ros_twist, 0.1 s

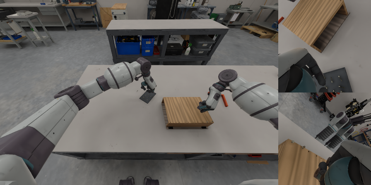R 517 -412 133, 16 38 -91, -91 41 1, 0, tips 47 78 127, 30 52 80, 7 50 80. L 706 -58 106, 22 29 -93, 29 89 35, 0, tips 24 -44 133, 27 -72 135, 9 -54 93. Base. Head 0 50. Camera 177 0 708, 64 0 -77, 0 -100 0

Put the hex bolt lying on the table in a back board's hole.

right_twist: {linear: {x: 0.000, y: 0.000, z: 0.000}, angular: {x: 0.00, y: 0.00, z: 0.00}}
right_gripper: {position: 0.000}
right_thumb: {thumb_x: 0.000, thumb_y: 0.000, thumb_z: 0.000}
right_index: {index_x: 0.000, index_y: 0.000, index_z: 0.000}
right_middle: {middle_x: 0.000, middle_y: 0.000, middle_z: 0.000}
left_twist: {linear: {x: 0.164, y: 0.108, z: -0.085}, angular: {x: -0.48, y: 0.44, z: -0.16}}
left_gripper: {position: 0.000}
left_thumb: {thumb_x: 0.000, thumb_y: 0.000, thumb_z: 0.000}
left_index: {index_x: 0.000, index_y: 0.000, index_z: 0.000}
left_middle: {middle_x: 0.000, middle_y: 0.000, middle_z: 0.000}
cmd_vel: {linear: {x: 0.000, y: 0.000}, angular: {z: 0.00}}
head: {pan: 0.00, tilt: 0.00}
